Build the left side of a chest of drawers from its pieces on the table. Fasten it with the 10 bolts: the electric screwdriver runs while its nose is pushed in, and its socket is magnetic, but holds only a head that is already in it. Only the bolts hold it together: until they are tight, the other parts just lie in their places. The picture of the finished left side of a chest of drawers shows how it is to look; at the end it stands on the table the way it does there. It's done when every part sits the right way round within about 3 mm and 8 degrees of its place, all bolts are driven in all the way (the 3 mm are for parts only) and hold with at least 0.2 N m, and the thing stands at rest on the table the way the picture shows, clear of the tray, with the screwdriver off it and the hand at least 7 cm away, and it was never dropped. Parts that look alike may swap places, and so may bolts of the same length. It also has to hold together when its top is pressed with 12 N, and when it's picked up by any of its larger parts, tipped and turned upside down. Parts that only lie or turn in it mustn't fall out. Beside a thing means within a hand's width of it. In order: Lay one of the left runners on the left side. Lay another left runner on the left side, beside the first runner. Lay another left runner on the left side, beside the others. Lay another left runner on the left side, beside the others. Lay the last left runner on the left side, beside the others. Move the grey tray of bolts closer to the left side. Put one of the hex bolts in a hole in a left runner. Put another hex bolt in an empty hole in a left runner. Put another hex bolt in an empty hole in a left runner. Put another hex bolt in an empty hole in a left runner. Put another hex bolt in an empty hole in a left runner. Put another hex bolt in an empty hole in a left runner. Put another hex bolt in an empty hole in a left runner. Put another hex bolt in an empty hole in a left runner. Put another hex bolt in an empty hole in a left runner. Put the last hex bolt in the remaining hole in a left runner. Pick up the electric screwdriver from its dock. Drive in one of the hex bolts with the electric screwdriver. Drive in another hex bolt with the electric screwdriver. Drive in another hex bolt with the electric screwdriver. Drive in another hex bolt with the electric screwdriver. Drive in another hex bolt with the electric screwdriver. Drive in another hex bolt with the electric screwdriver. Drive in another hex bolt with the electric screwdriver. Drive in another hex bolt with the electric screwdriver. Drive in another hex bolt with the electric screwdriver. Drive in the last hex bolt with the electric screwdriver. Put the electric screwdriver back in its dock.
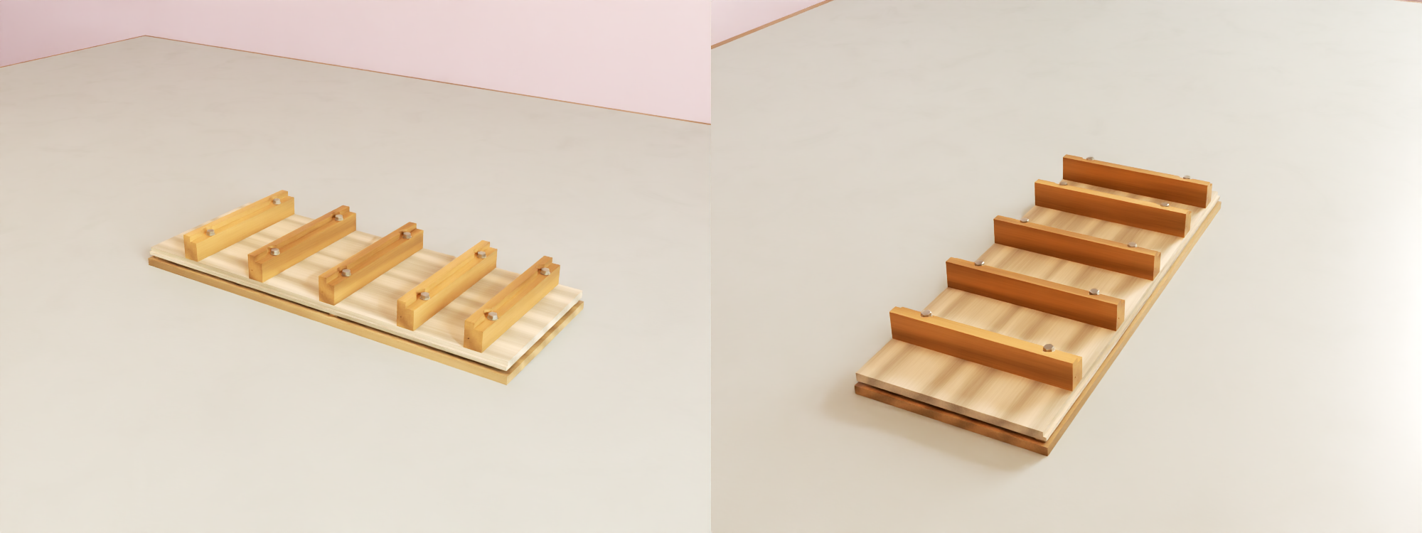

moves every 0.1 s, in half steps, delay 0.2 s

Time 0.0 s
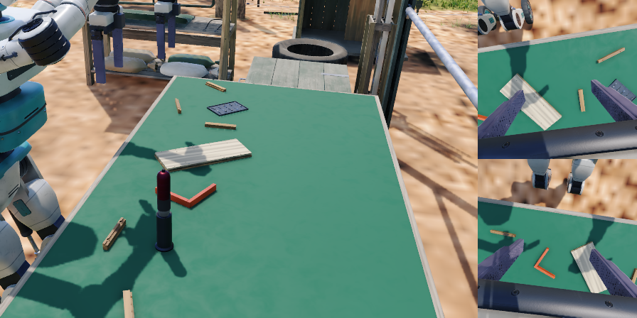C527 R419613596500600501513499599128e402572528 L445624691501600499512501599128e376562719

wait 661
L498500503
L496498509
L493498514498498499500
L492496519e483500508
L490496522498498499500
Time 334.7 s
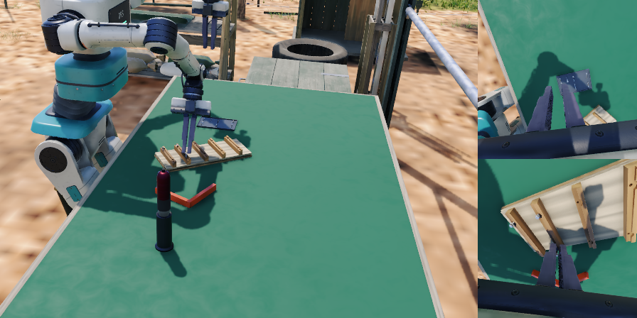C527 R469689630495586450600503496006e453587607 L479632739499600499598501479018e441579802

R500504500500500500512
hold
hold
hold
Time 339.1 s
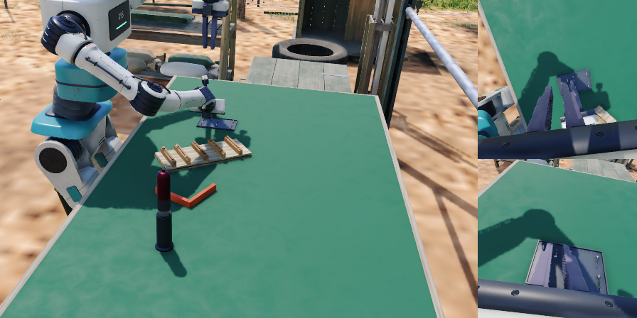C527 R485694720506559581600500492018e443633604 L479632739499600499598501479018e441580802

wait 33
R500502500500502500493
R501506503
R501510506500504500500
R501514506
R501514503500502500500
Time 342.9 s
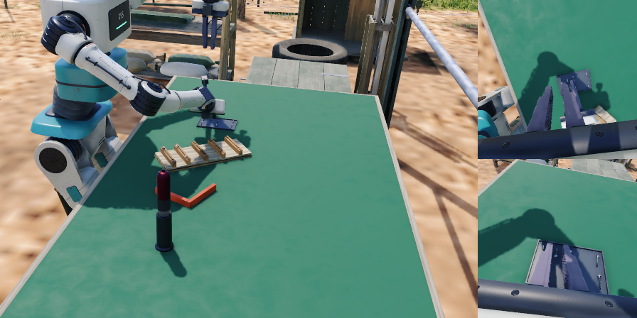C527 R485694721507559580600500491018e443633605 L479632739499600499598501479018e441580802

R500512500
R501508498
hold
R500502500
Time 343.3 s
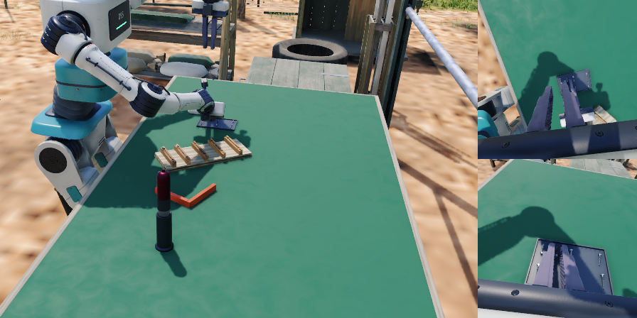C527 R485697721508559580599500490011e442634606 L479632739499600499598501479018e441580802

R500502500500502500489
hold
R500502500500500500500
hold
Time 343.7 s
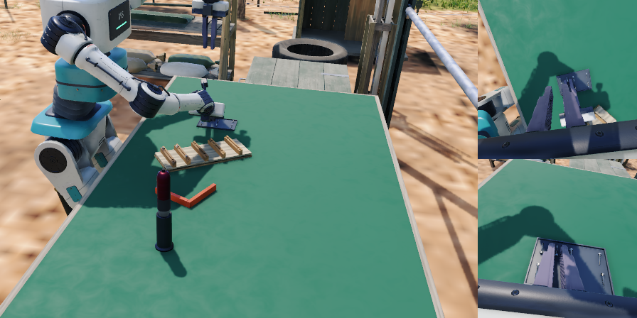C527 R485697721509559581599500489011e442634606 L479632739499600499598501479018e441580802

hold
hold
hold
hold
hold
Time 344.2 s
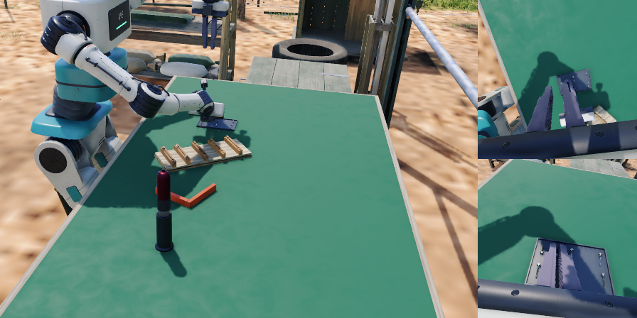C527 R485697721509558581599500489006e442635606 L479632739499600499598501479018e441580802

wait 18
R501496498497500501500
R501490498494500501500
R499474497490500501500
R497462493483498501500
R501456481474498502500
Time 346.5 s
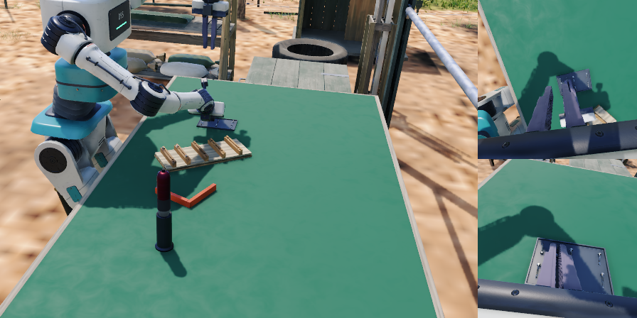C527 R485696721509560579599500489006e443633606 L479632739499600499598501479018e441580802

R501458467469498503500
R498466448466498504500e523414498
R497476433465498505500
R497486421463498504500
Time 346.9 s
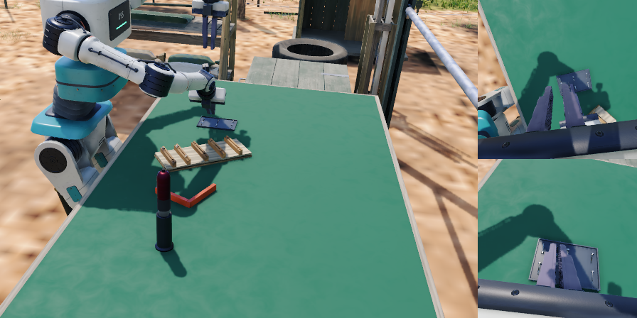C527 R485687717507573568599499490006e450616606 L479632739499600499598501479018e441580802

R496492416463498504500
R497494411463498504500
R497494411463498504500
R499494412463498504500
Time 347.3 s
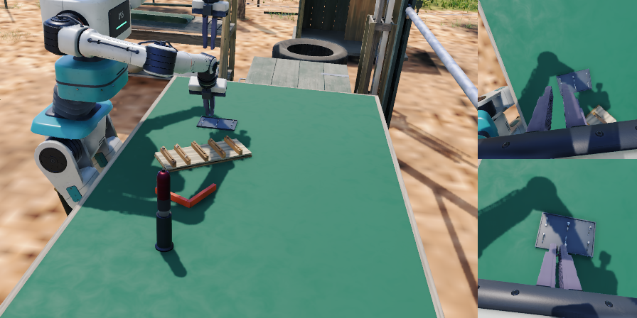C527 R484683700505589546600499491006e452602604 L479632739499600499598501479018e441579802

R500494411463498504500
R498494410463498504500
R495494410464498503500e500462507
R496494413463498502500
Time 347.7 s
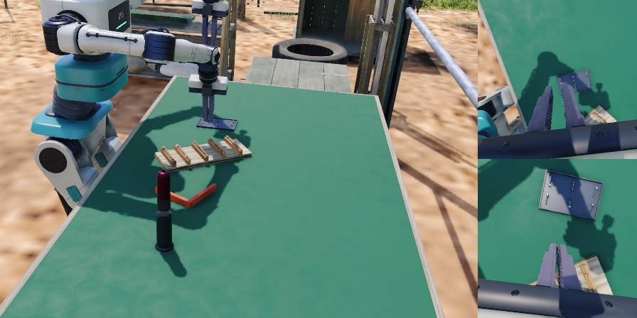C527 R484682680502598520600500492006e452593602 L479632739499600499598501479018e441579802

R496494413462498503500
R497494414463498504500
R500492413464498503500
R500498421466500501500
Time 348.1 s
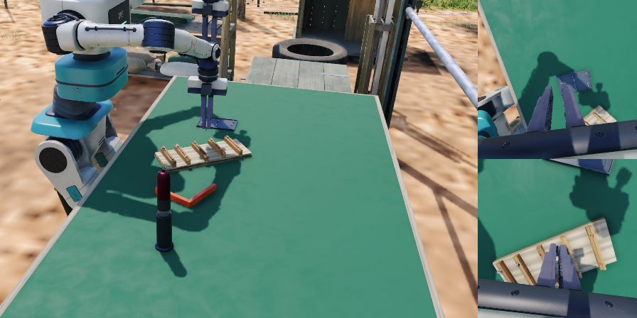C527 R483680660500600492600499493006e452585604 L479632739499600499598501479018e441579802

R497504433467500502500
R497512447470498502500
R500518461476498500500
R498524477480500501500
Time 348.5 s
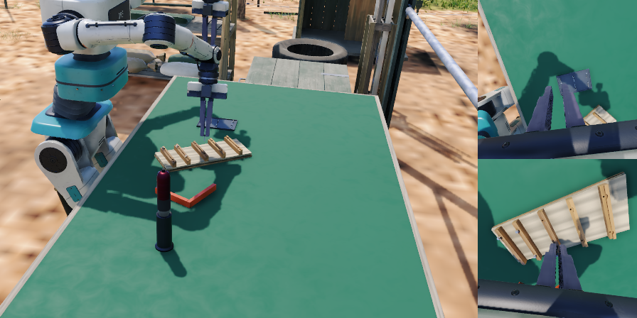C527 R483680643498594467600500494006e452583606 L479632739499600499598501479018e441579802

R501528488486500500500
R501524496490498501500
R500516500493498500500
R500508500
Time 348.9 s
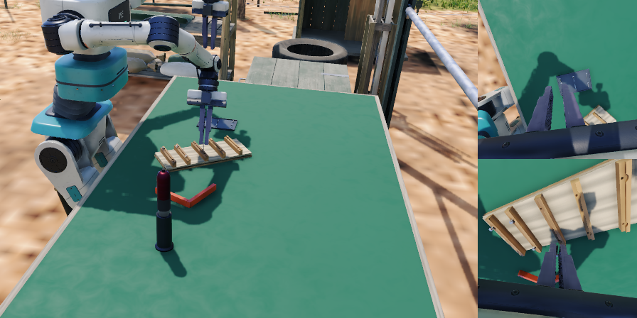C527 R483685637498588452600499495006e454587613 L479632739499600499598501479018e441579802

R500504500
hold
hold
hold
